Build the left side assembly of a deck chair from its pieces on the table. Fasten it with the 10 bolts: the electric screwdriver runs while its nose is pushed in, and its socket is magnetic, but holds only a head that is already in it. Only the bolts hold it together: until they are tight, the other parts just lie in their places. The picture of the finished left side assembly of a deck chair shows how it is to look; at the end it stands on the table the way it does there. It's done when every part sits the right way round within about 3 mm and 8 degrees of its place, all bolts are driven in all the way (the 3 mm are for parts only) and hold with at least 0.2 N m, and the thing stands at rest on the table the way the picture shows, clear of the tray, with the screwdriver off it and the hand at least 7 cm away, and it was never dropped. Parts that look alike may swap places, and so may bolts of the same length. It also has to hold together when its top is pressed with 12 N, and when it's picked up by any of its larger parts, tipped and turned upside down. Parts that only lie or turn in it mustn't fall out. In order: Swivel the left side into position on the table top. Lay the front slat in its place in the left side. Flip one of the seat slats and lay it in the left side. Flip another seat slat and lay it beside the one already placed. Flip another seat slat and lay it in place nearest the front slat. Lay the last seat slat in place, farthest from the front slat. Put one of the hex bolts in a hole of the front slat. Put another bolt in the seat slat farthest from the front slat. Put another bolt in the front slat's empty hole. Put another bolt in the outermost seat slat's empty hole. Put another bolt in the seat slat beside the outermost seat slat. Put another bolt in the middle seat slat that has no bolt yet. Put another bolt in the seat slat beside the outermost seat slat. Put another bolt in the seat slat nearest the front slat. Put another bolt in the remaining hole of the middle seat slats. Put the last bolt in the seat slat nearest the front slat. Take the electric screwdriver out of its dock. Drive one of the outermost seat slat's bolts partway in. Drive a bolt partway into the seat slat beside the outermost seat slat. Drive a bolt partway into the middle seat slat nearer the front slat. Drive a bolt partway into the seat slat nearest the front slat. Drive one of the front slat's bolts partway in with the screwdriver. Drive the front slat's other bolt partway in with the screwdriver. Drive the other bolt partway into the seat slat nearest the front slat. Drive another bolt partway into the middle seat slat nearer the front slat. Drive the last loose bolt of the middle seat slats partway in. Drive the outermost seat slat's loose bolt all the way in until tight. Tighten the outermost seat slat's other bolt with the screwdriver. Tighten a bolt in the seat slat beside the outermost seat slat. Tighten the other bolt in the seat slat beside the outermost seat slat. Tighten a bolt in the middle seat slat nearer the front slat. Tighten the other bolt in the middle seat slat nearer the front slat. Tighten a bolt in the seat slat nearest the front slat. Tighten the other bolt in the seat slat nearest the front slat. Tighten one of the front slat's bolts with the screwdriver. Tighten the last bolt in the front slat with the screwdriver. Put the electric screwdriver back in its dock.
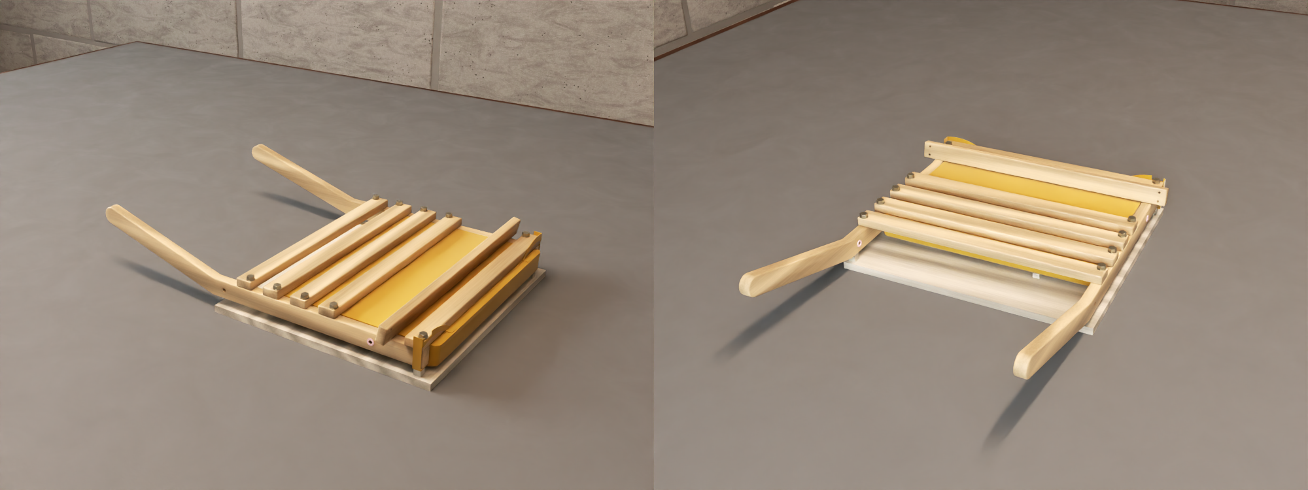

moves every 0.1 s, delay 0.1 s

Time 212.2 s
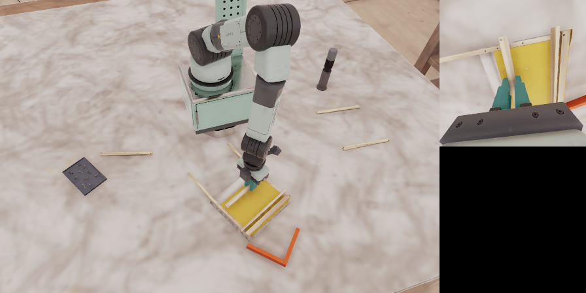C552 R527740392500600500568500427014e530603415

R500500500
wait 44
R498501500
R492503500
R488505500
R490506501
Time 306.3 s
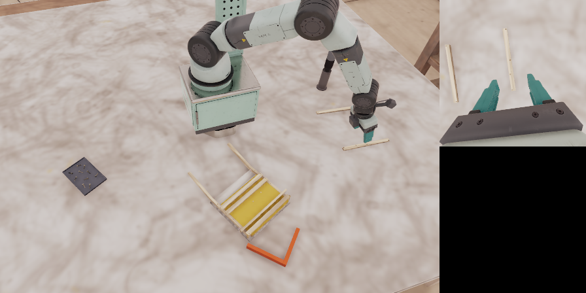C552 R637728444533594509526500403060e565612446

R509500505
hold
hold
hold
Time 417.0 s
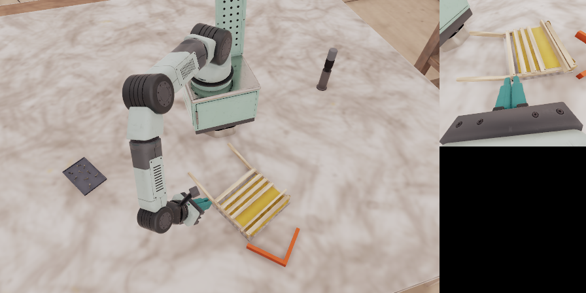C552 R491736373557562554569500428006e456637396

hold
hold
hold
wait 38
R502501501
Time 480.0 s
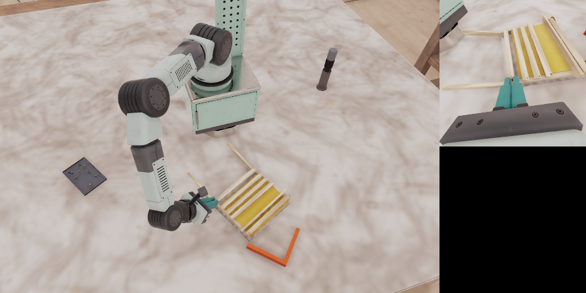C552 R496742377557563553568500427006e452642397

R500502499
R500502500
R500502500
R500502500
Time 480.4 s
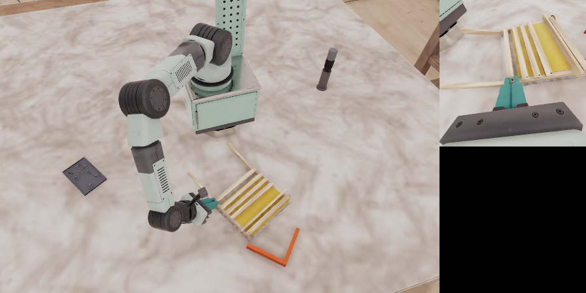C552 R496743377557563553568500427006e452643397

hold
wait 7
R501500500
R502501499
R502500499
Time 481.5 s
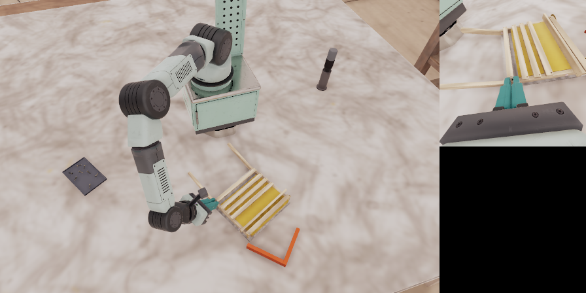C552 R496743377557563553568500427006e452643396

R502500499
R502500499
R502500499
hold
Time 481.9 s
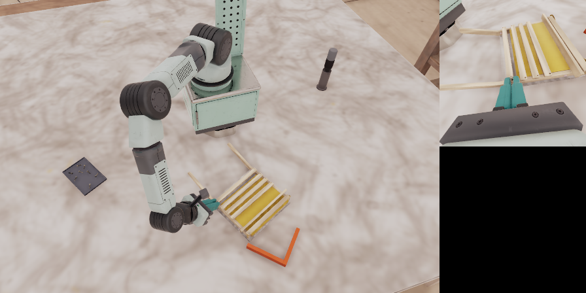C552 R497743377557563553568500427006e453644396

R501500499
hold
hold
hold
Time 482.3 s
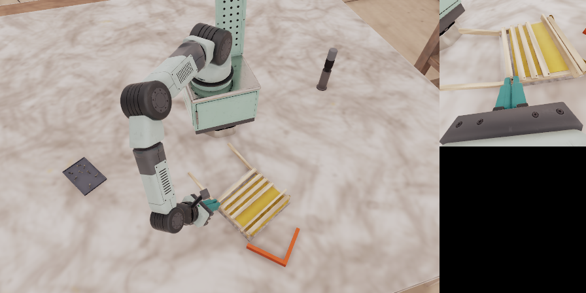C552 R497743376557563553568500427006e453644396

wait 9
R500500499500500500504
hold
R500500500
hold
R499498500
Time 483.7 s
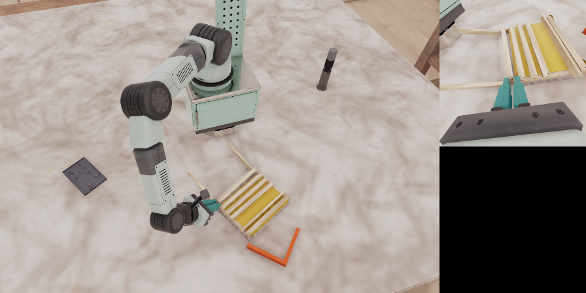C552 R497743376557563553568500427010e453644396

R498494499
R497490498500500500505
R497486497
R498487497
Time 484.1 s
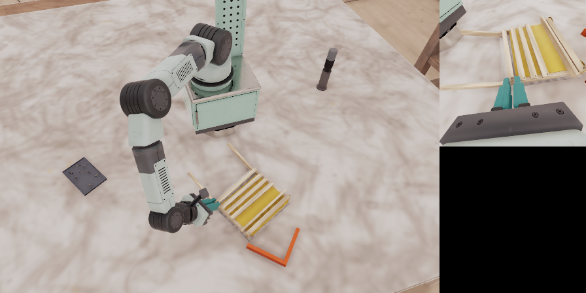C552 R496740375557563553568500427010e453641397

R499493498
hold
hold
hold
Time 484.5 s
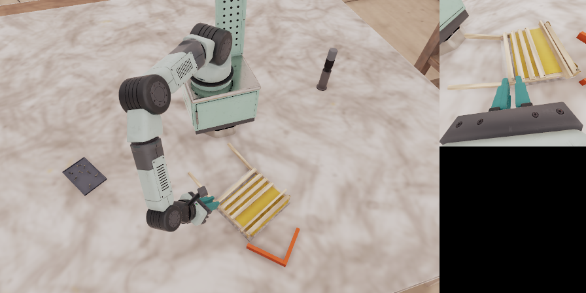C552 R496737375557563553568500427015e453640397

hold
hold
hold
hold
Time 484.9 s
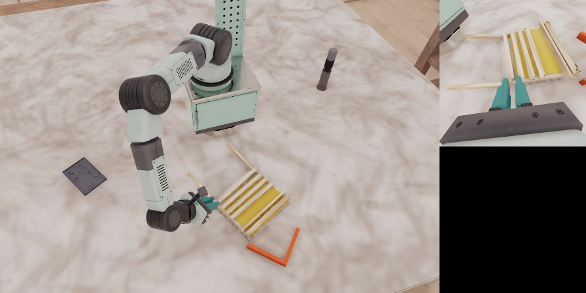C552 R496737375557563553568500427015e453640397

hold
hold
hold
hold
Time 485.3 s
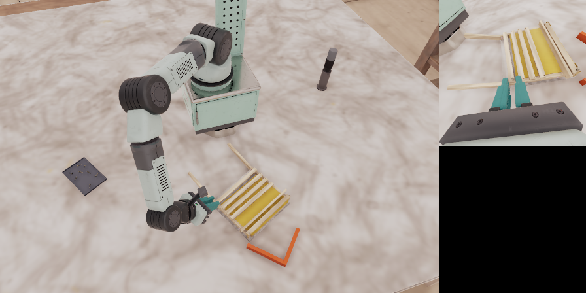C552 R496737375557563553568500427015e453640397

hold
hold
hold
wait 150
R499498501
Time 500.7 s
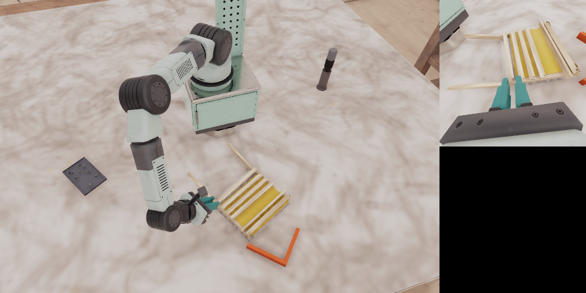C552 R496737375557563553568500427015e453640397

R494490501498500500500
R487483502495499500500
R474489504490497501500
R463499505485495501500
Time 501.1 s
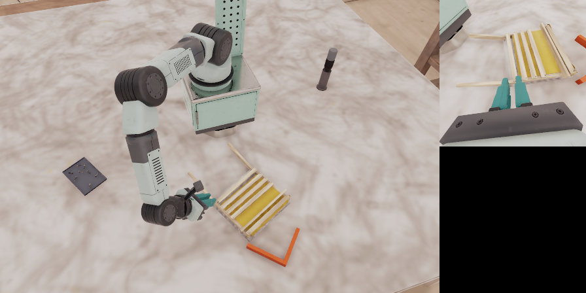C552 R492733375556566550569496428015e451635399

R458503506483495502500e474482522
R458503506483495503500
R458502507484494503500
R456502507484493503500
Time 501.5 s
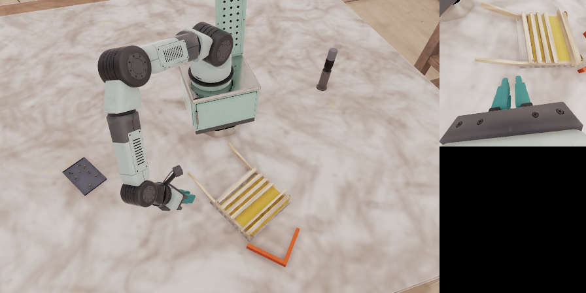C552 R474734378550579536575481437015e441626408

R458502507484494503500
R459501507484494504500
R459502508485493505500
R459503508485493505503
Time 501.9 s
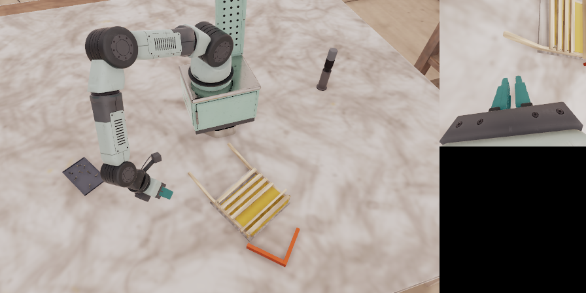C552 R455735381543588520582471451015e432620419

R461503508485493505500
R461503509485493505500e480495530
R460502509485493506496
R459501509485493507500
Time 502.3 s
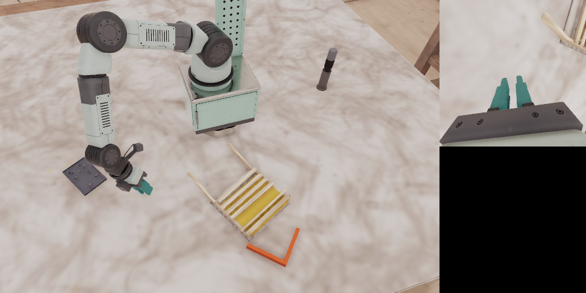C552 R437736385535594503589468467018e424617431

R460502507485493507500
R461504507486493507500
R460504508487492507500
R459503509486492508500
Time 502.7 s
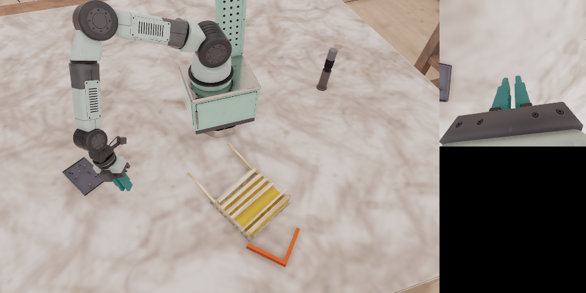C552 R419737388526596485595472485014e416617444

R458502509486493509500
R460501509487493508500
R459502509487493509500
R459503508487493510500
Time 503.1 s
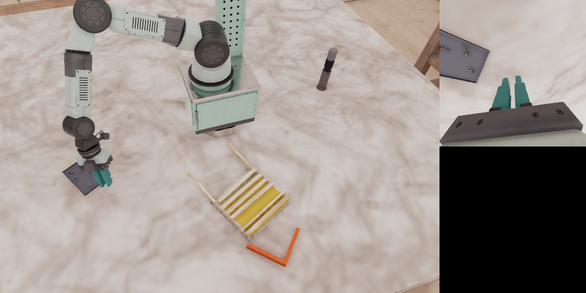C552 R398738393515593466599485503014e407623464

R459503508487493510500
R462505508488494509500
R475514506492496506500
R490520503496499503500
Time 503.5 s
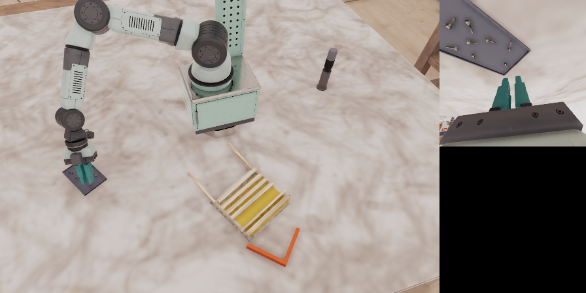C552 R384741396508588453599498513014e403631476

R498513501
R500504500
hold
R500500500
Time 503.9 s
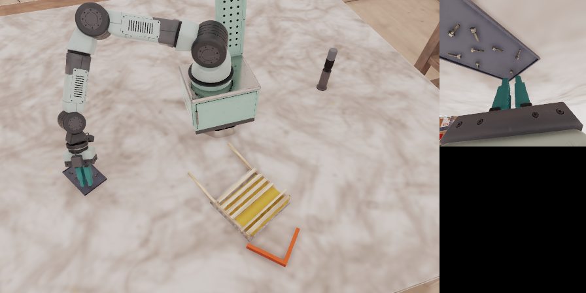C552 R382745396507587451599500513014e402637478

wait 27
R500501500
R501505501
R501508501
R501507500
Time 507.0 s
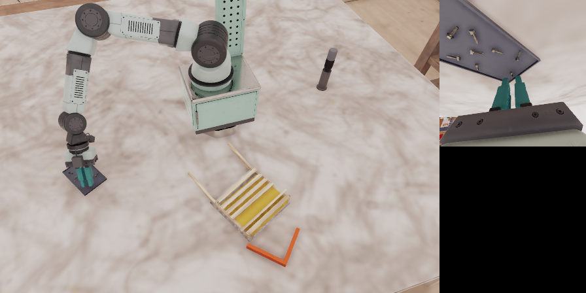C552 R383747396507587451599499513014e402638478

R500505500
R500504500
R500504500
hold
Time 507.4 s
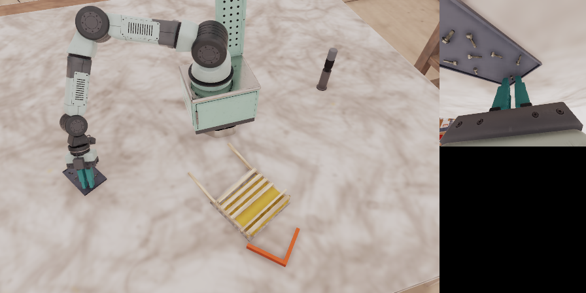C552 R383749396507587451599500513014e401640478

hold
hold
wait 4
R500500500500499500495
hold
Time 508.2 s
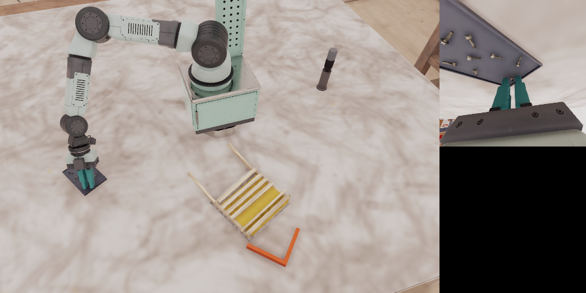C552 R383749396507587451599500513014e401640478

hold
R500500500500500500497
hold
hold
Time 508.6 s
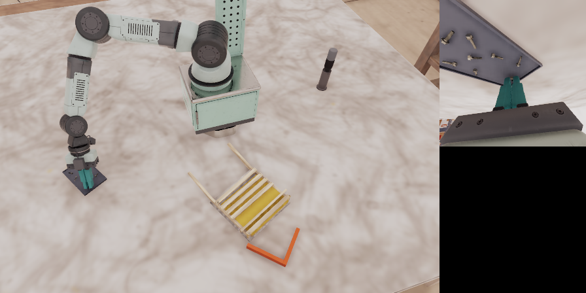C552 R383749396507587451599499514006e401640478

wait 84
R500496500
R500485499
R504476495500499502500
R515472485499496505500
R527473476499492508500
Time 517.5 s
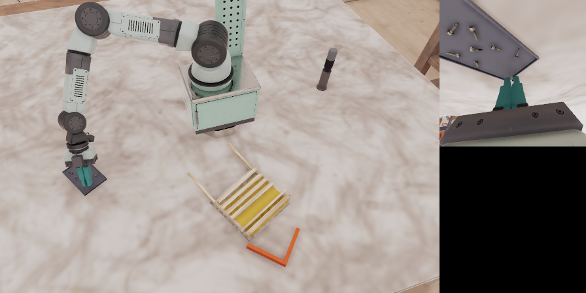C552 R384742394506587451599502515006e403631476

R533477472499490510500
R537480469499489512500
R538483470500488512500
R539484472500488512500
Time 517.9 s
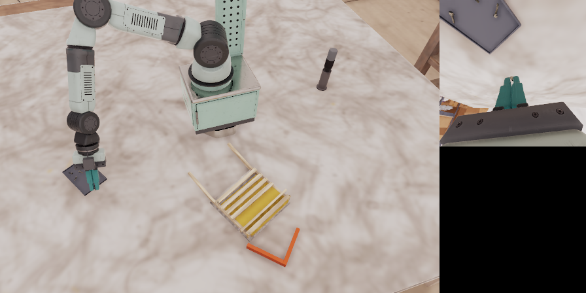C552 R397733383500586450595516528006e410618462

R541485473500488512500
R542485474500489512500
R540487479501490512500
R537490483501490510500
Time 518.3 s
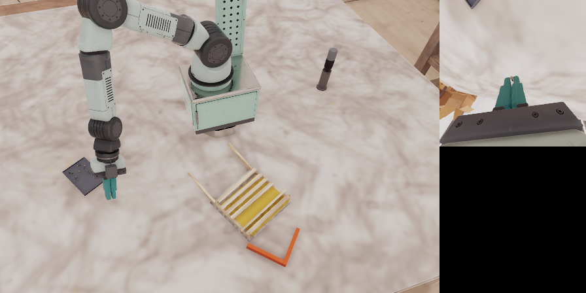C552 R415726372494586449584532544006e428604439

R530493488501492508500
R527495492501494507500
R535493490501491510500
R543493489501489512500
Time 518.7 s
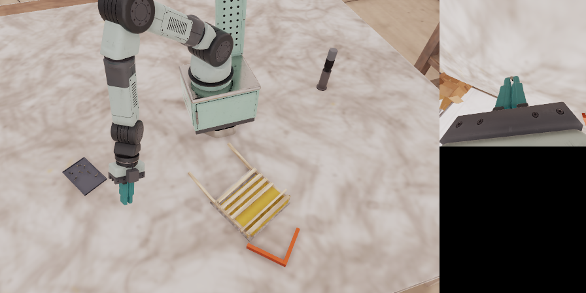C552 R431722366487585449571544555006e454595421

R547493491502489513500
R546493493502489513500
R543494495502490511500
R536496498502492509500
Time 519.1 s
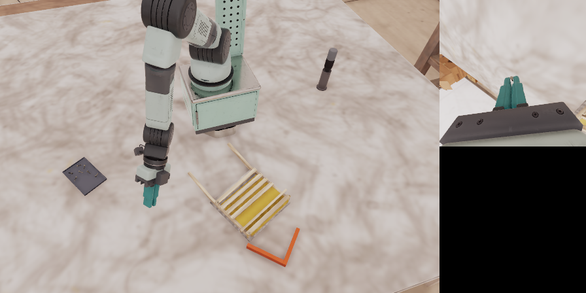C552 R451719362480583448551554567006e481593413

R532496499502492508500
R533497501502492509500
R538497503503491511500
R545498506503490513500
